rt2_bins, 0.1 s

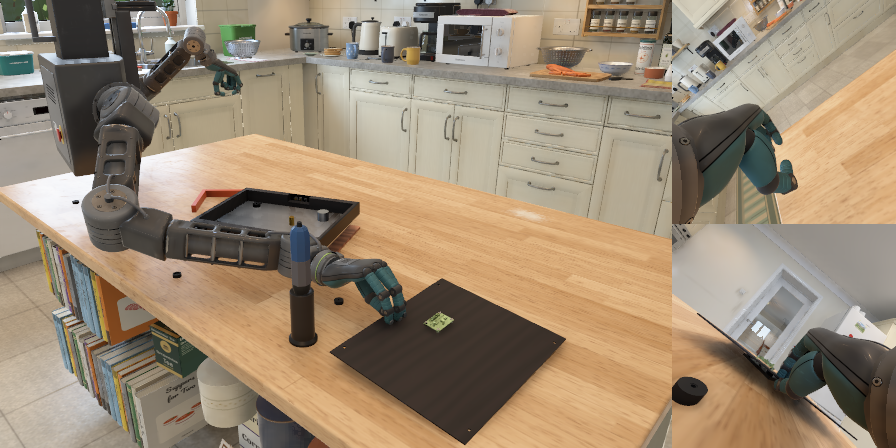R 270 -938 30, 18 -75 -64, 22 -60 77, 2, tips 16 39 124, 19 55 125, 4 57 125, -12 51 122. L 509 331 194, 0 0 -100, -99 -17 0, 16, tips 17 -25 107, 17 -68 107, 6 -43 74, -10 -41 66. Base. Camera -241 -1556 521, 50 78 -38, 84 -54 -1

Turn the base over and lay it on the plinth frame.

0 128 126 131 128 128 128 255 128 128 128 128 127 128 128 128 128 128 128 128 128 128 128 128 128 128 213 128 128 128 128 128 128 128 128 128 128 128 128 128 128 128
